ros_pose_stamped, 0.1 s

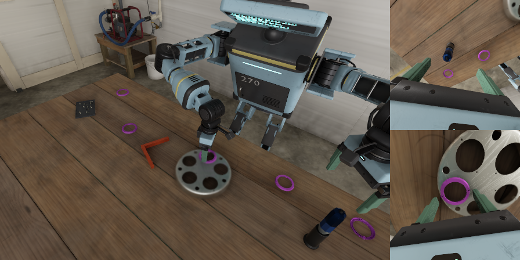R 499 -46 63, 0 0 -100, 96 28 0, 82. L 576 381 281, 0 0 -100, -76 -65 0, 110. Base. Camera 1039 225 713, -63 -39 -67, -56 83 4
right_pose: {position: {x: 0.4989, y: -0.0456, z: 0.0629}, orientation: {x: 0.601, y: 0.800, z: 0.000, w: 0.000}}
right_gripper: {position: 0.0818}
left_pose: {position: {x: 0.5759, y: 0.3807, z: 0.2813}, orientation: {x: -0.907, y: 0.421, z: 0.002, w: 0.001}}
left_gripper: {position: 0.1100}
base: {forward: 0.0000, left: 0.0000, turn_left: 0.000}

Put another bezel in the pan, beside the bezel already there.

right_pose: {position: {x: 0.5009, y: -0.0674, z: 0.0769}, orientation: {x: 0.628, y: 0.778, z: 0.000, w: 0.000}}
right_gripper: {position: 0.0898}
left_pose: {position: {x: 0.5759, y: 0.3806, z: 0.2813}, orientation: {x: -0.907, y: 0.421, z: 0.002, w: 0.001}}
base: {forward: 0.0000, left: -0.0001, turn_left: 0.000}
